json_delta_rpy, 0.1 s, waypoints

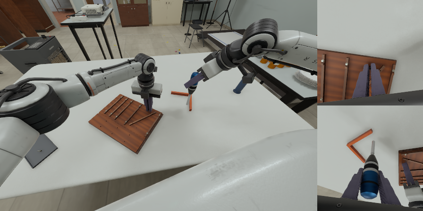R 461 -299 185, 51 18 -84, -33 94 0, 37. L 496 -100 38, 0 0 -100, -54 -84 0, 6. Base. Head -20 50. Camera 143 -26 493, 60 -22 -77, -34 -94 0

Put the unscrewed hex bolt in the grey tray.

{"right": {"position": {"x": -0.5, "y": 0.0, "z": 1.7}, "rotation": {"roll": -0.1, "pitch": 0.0, "yaw": 0.3}, "grip": 0.21}, "left": {"position": {"x": -0.2, "y": 0.0, "z": 2.7}, "rotation": {"roll": -0.1, "pitch": -0.3, "yaw": 36.3}, "grip": 0.00}, "base": {"forward": 0.0, "left": 0.1, "turn_left": 0.0}, "head": {"pan": 0.2, "tilt": 0.1}}
